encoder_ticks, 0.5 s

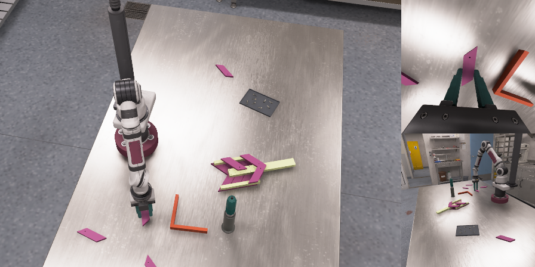R joints 69 36 120 -8 27 -6, 123 -318 29, -1 -1 -100, 93 37 -1, 27. Camera 445 -1022 1514, -11 59 -80, 98 19 1
2829,2454,3419,1958,2361,1978,27

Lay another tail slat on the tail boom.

2624,2400,3431,1952,2410,2300,22
